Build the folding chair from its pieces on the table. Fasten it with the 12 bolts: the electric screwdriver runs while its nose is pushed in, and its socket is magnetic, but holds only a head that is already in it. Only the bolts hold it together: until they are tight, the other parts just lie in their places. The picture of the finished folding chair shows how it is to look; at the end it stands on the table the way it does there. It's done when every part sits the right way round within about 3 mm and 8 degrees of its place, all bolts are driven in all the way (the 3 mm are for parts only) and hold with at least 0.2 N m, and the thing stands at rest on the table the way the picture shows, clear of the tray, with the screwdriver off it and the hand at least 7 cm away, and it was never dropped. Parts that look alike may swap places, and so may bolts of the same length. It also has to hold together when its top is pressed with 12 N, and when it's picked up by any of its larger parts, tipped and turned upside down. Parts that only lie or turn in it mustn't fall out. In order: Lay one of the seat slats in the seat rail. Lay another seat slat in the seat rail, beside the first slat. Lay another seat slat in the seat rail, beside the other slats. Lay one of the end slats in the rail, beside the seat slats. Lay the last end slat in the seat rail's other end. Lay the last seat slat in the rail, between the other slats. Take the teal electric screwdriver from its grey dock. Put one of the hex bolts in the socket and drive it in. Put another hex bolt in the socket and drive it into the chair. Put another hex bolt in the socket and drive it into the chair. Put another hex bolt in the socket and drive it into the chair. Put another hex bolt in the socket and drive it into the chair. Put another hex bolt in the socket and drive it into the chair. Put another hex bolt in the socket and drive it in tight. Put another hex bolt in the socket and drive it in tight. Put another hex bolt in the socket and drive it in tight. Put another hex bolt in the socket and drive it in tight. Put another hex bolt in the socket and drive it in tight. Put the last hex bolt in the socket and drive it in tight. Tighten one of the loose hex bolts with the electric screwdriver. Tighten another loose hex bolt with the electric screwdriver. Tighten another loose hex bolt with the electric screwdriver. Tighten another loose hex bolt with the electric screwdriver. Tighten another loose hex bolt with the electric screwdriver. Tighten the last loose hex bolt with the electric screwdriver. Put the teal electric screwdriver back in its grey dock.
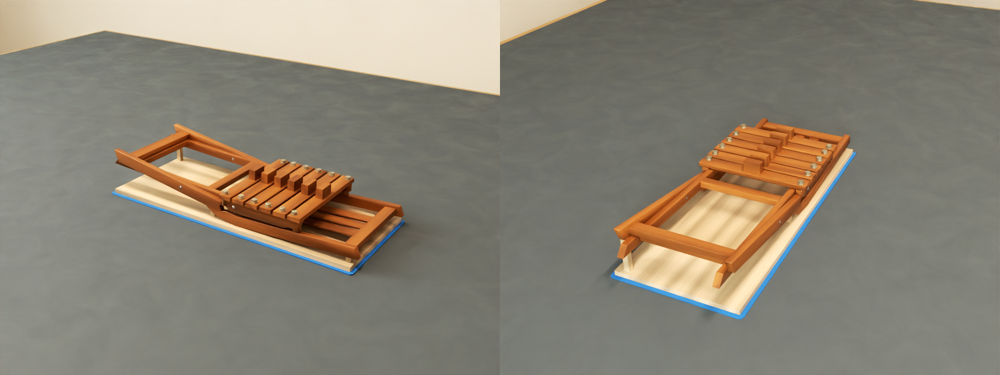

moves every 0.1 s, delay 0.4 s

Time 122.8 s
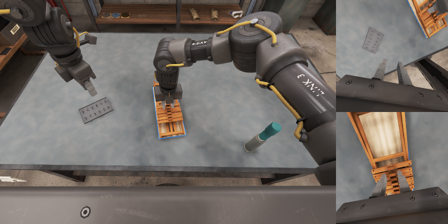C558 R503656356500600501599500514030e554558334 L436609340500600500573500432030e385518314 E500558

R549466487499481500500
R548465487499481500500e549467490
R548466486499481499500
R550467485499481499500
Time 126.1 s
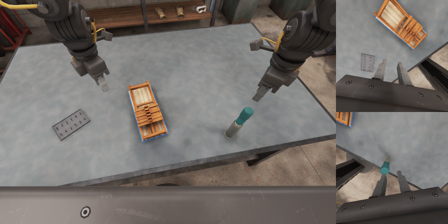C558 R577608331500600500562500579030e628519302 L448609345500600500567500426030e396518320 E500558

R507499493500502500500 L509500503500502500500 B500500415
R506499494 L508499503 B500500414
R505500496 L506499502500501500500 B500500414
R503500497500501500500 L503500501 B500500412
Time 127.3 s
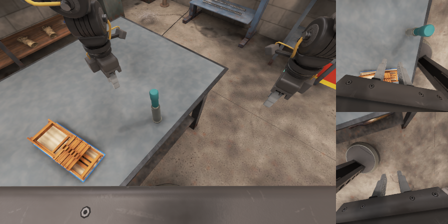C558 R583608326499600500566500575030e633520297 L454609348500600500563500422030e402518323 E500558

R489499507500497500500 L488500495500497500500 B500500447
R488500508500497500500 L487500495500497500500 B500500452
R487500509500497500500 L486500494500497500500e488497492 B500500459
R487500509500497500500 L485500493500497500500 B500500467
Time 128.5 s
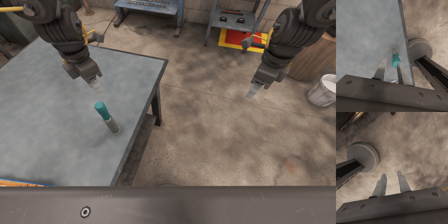C558 R569608336500600500556500583030e620518308 L439609341500600500572500430030e388518315 E500558

R500498496 L499497495 B439500500
B439500500
R499501502 B443500500
B450500500
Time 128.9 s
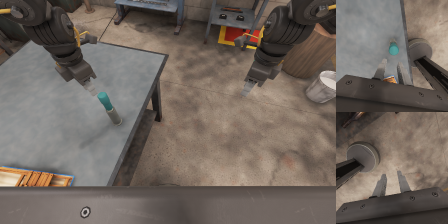C558 R567608337500600500554501584030e618518310 L437609340500600500573500432030e385519314 E500558

B463500500
B477500500
B491500501
R499503506 L499503504499499500500 B499500506
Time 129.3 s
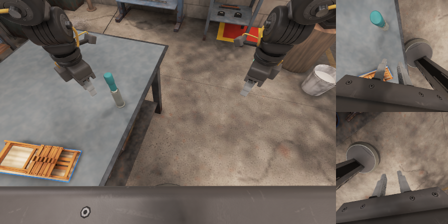C558 R567608338500600500554500584030e618518311 L436609340500600500573500432030e385519314 E500558

R494502507499498500500 L495503501499498500500 B501500515
R488500507500497500500 L488501494500497500500 B501500525
R482498506501496499500 L482499488500496500500 B500500534
R480498506501495499500e480495510 L480499486500496500500 B500500542
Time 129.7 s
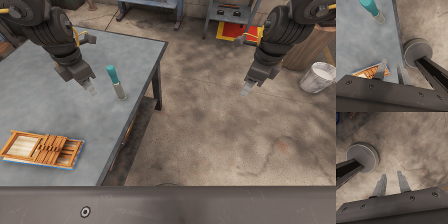C558 R566608338499600500554500584030e617518311 L436609340500600500573500432030e384519314 E500558

R480499508500495500500 L482500488500496499500 B500500549
R483500510500496500500 L484500490500496500500 B500500557
R484501509500496500500 L486500491500496500500 B500500564
R484500506500496500500 L486500490500496500500 B500500570
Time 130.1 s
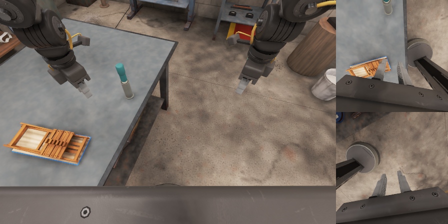C558 R561608341500600500550500587030e612517314 L431609337500600500577500436030e380519311 E500558

R485499504500497500500 L486499489500496500500 B500500574
R487499504500497500500 L488499491500497500500 B500500579
R490499504 L491500493500498500500 B500500581
R492500504500498500500 L494500494500498500500 B500500584
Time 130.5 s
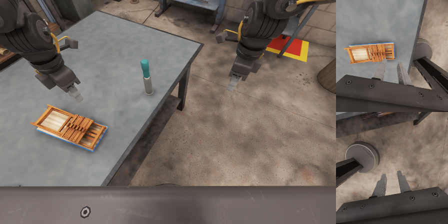C558 R555608344500600500545500589030e605516317 L425609333500600500580500440030e373520305 E500558

R493500503 L495500495e496497495 B500500586
R494500501501499500500 L495499496500499500500 B500500586
R496499500501499500500 B500500586
R500500499 B500500583
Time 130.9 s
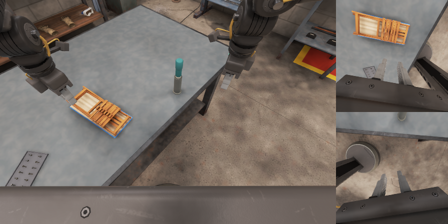C558 R551608345500600500542500591030e605516315 L421609330500600500582500443030e373521307 E500558

R503500499 L503500500 B500500581
R506500498500501501500 L505500502 B500500577
R507500497 L506500504500501500500 B500500574
R508499496500502500500 L507499505500502500500 B500500567
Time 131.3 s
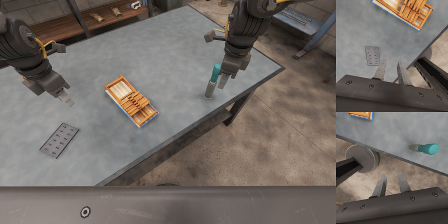C558 R549608346500600500541500591030e600517320 L420609329501600500583500444030e369521301 E500558

R510500496500503500500 L509499506500503500500 B500500562
R512500495500503500500 L511499507500503501500 B500500555
R514500494500503500500 L512500508500503501500 B500500548
R516500493500503500500 L514500509500503500500 B500500539
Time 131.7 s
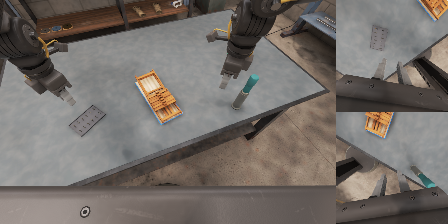C558 R551608345499600500542500591030e604517317 L421609330501600500582500443030e372521305 E500558

R518500493500504500500 L516500510500504500500 B500500530
R518500492500504500500 L517500511500504500500 B500500521
R519500491500505500500 L518499511500505500500 B500500513
R519500491500505500500 L518499511500505500500
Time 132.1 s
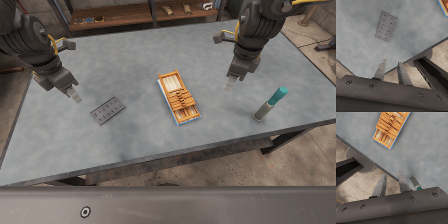C558 R556608343500600500546500589030e607517317 L426609333500600500579500439030e375520307 E500558

R517500491500504500500 L517499510500504500500
R514500492500503500500 L514500508500503500500
R509500495e507498494 L508500505
hold
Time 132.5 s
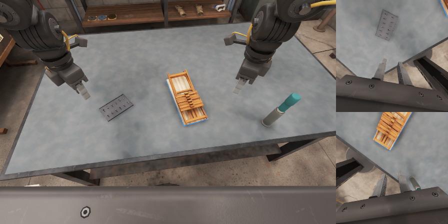C558 R563608340500600500552500586030e614518313 L433609337500600500575500434030e381519312 E500558

R500499499 L500500500
L500500500
hold
hold
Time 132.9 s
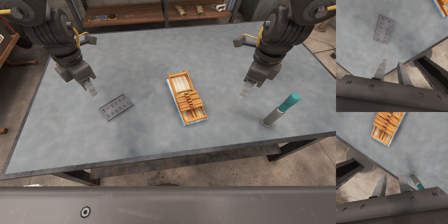C558 R567608337500600500554500584030e617518310 L436609340500600500574500432030e384519314 E500558

R500500500 L499500500
R499500500
L500500500
R500500500
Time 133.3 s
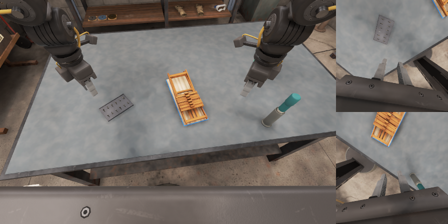C558 R567608337500600500554500584030e617517310 L437609340500600500574500432030e385519314 E500558

hold
hold
hold
hold
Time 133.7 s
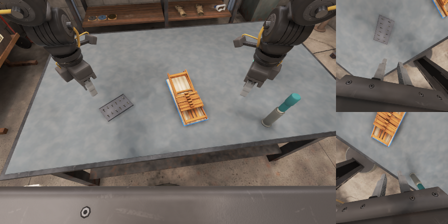C558 R567608337500600500554500584030e617517310 L437609340500600500574500432030e385519314 E500558

hold
hold
hold
hold
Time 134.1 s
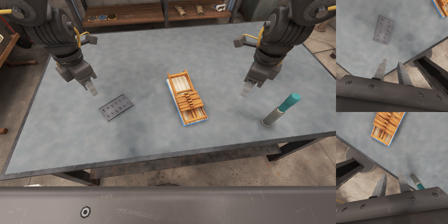C558 R567608337500600500554500584030e617517310 L437609340500600500574500432030e385519314 E500558

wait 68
R501499500 L500500500500499500500
R506500500500503500500 L500505502500494500500
R513500501500506500530 L499511506500487500482
R526500501500510500500 L499521512500479500500
R538500503500512500500 L499529518500474500500
R550499503500513500500 L499538524500471500500
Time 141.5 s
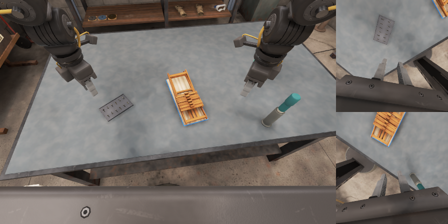C558 R567608337500600500555500584030e618517310 L437610340500600500576500434030e385520315 E500558

R558499504500513500500 L500544528500471500500
R561501505500513500500e531508471 L501547530501471500500
R561505506500513500500 L501548530501471501500
R559507506500512499500 L501550530501471500500
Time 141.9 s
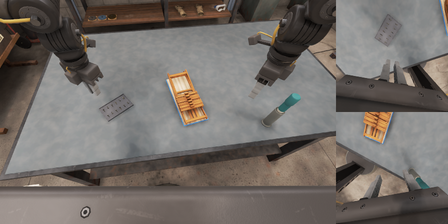C558 R581608338500600500567500575060e628520303 L436620347500600499592500462012e387528319 E500558

R556508504500512499500 L502552529501471500500e520537515
R547511503500512499500 L501550527501471500500
R537514502500512499500 L499546524501471500500
R522515502500508499500 L497537518501473500500
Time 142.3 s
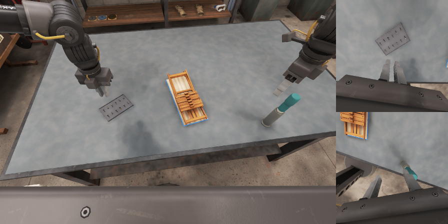C558 R601609340499600500577500564060e636523294 L437637357500600499600500495012e391538325 E500558

R509514501500504500500 L496529513501476500500
R501510499 L498520507501484500500
R500505499 L499514503
R500501499 L501508501
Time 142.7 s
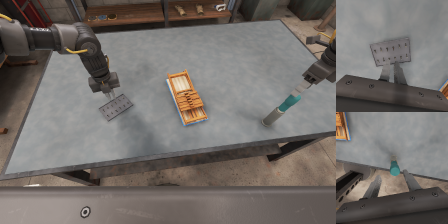C558 R619614340500600500587500550060e643529287 L436657367500600499592500538012e400556330 E500558

hold
hold
hold
hold
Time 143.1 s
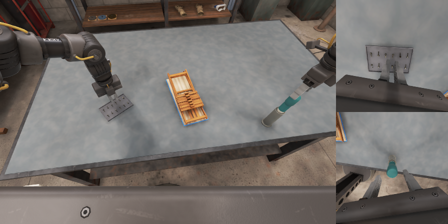C558 R620617340500600500587500549060e644531287 L436663369500600500586500551012e402561330 E500558

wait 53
R500501500 L500501500500499500500
R500508499 L500506500500496500500
R500516499e500504502 L501512500500493500500
R500528498 L500517499500492500500
R500535498 L500518499500492500500
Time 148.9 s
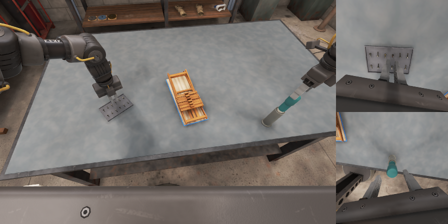C558 R620617340500600500587500549060e644531287 L436663369500600500586500551012e402561330 E500558

R500536498 L499514499
R500529500e502520505 L500509500
R499520501 L500505500
R500513501 L500503500
